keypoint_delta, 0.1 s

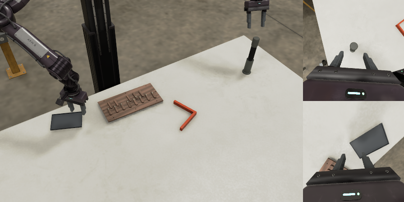R -340 1056 912, 0 100 1, -95 0 33, 50. L 532 867 1322, 9 89 -44, -98 0 -19, 62. Base. Camera 1148, 0 74 68, 100 0 0

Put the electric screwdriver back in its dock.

done
